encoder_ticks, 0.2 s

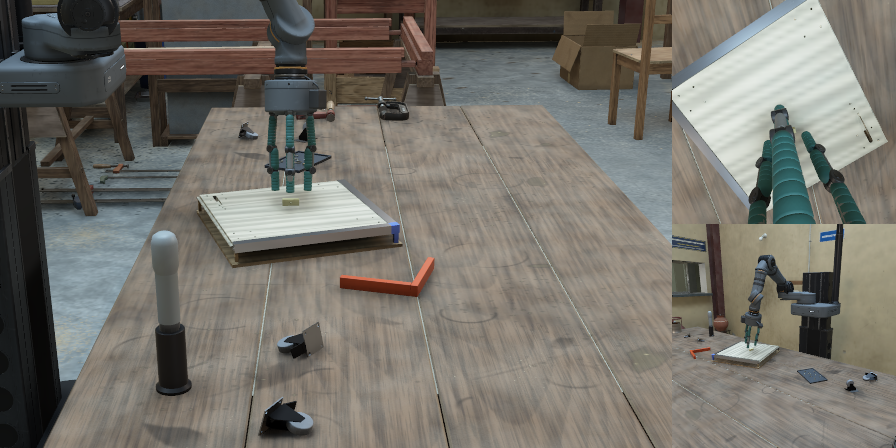R joints 54 -64 50 106 -37 34 87, 514 -129 85, -1 -23 -97, -87 -48 12, 56. Torso joints 799. Base. Camera 588 -1982 649, 1 94 -33, 100 -1 -1
2657,1319,2622,3254,1630,2431,3040,56,799,0,0,2048

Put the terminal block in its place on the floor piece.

2660,1396,2603,3274,1819,2372,2821,56,799,0,0,2048
